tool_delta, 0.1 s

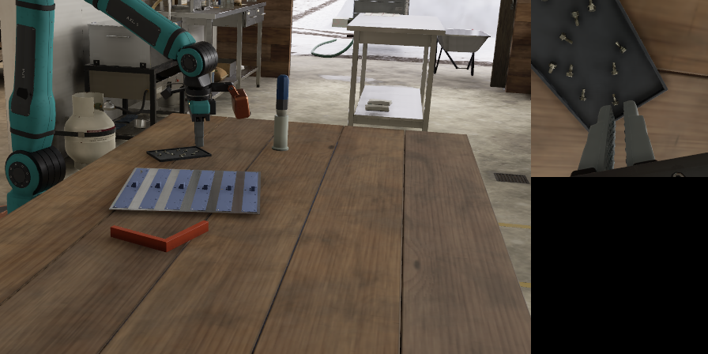R -164 467 1888, 1 99 11, -20 -10 97, 11. Base. Camera 502, 1 29 96, 100 -3 0

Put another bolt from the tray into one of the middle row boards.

R500500505500500500500 B500500500
